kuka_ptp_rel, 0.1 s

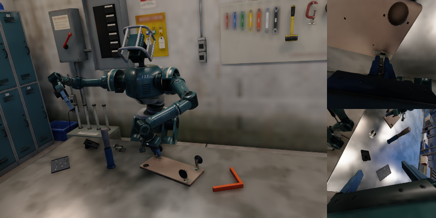R joints 23 88 -3 107 -55 78 -112, 407 -339 290, 29 62 -73, 64 44 63, 110. L joints 80 37 -95 79 -86 99 27, 451 243 37, -40 12 -91, -26 -97 -1, 14. Torso joints 328. Base. Camera 1489 745 677, -87 -37 -32, -36 93 -10

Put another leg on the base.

R: PTP_REL {A1 12.00, A2 -1.70, A3 -11.69, A4 -0.67, A5 -1.14, A6 1.51, A7 4.59}
L: PTP_REL {A1 1.21, A2 0.59, A3 0.90, A4 1.13, A5 0.67, A6 1.76, A7 0.58}
L: GRIP(0.0)
SET_torso({t1 -15.7})
